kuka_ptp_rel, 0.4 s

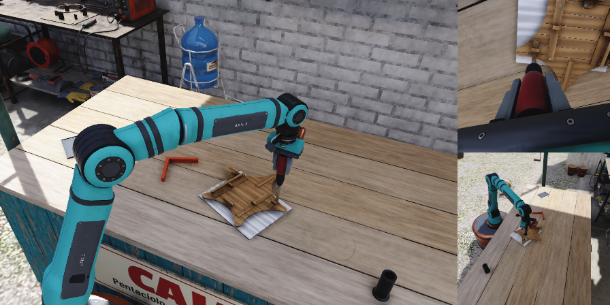R joints 36 17 81 -1 82 -31, 684 -449 937, -1 0 -100, 8 100 0, 34. Base. Camera -267 -667 1732, 73 32 -61, 41 -91 2

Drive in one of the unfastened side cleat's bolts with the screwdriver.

GRIP(24.3)
